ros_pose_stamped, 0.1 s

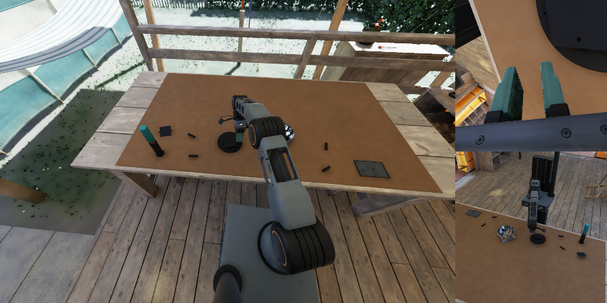R 539 182 84, -56 -11 -82, 80 16 -57, 24. Base. Head 8 56. Camera 10 176 736, 55 8 -83, 14 -99 0
pose: {position: {x: 0.5392, y: 0.1825, z: 0.0842}, orientation: {x: -0.605, y: -0.737, z: 0.232, w: 0.192}}
gripper: {position: 0.0236}
base: {forward: 0.0000, left: 0.0000, turn_left: 0.000}
head: {pan: 0.137, tilt: 0.977}

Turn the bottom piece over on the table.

pose: {position: {x: 0.5334, y: 0.1990, z: 0.0840}, orientation: {x: -0.594, y: -0.745, z: 0.236, w: 0.190}}
base: {forward: 0.0498, left: 0.0018, turn_left: 0.079}
